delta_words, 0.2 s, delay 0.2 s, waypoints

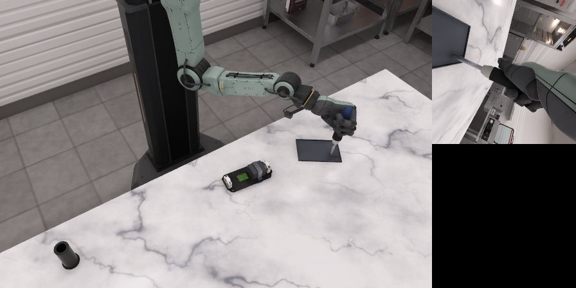R 416 848 722, 34 32 -88, 93 2 37, 0, tips 80 114 95, 28 38 83, 6 37 70, -16 38 60. Camera 996, 0 76 65, 100 0 0

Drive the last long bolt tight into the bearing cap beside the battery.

R right 6 down 1 near 3 ccw 5t499501500i500500495m501503500r500503499
